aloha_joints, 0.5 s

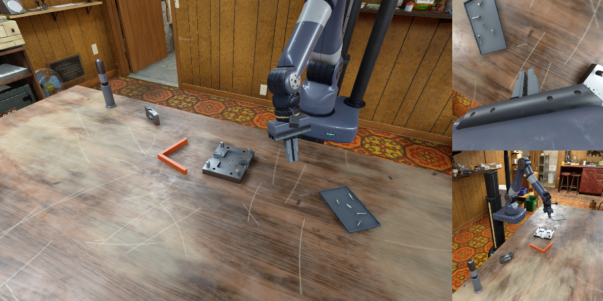R joints 10 33 100 25 45 -70, 484 -7 848, 14 29 -95, 67 -73 -12, 6. Torso joints 430. Base. Camera 1113 52 1318, -74 -32 -60, -41 91 2
[0.180, 0.570, 1.739, 0.444, 0.793, -1.214, 0.05, 0.430, 0.000, 0.000, 0.000]

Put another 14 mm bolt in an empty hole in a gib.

[0.282, 0.707, 1.486, 0.057, 1.089, -0.908, 0.00, 0.430, 0.000, 0.000, 0.000]
